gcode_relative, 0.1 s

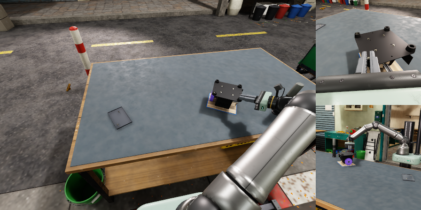R 521 -432 138, 74 60 -31, 64 -77 3, 6. Base. Camera 12 135 694, 69 -13 -71, -18 -98 0

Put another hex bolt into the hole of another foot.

G91 G1 X0.0 Y0.0 Z0.0 A0.0 B0.0 C0.0 S21.0
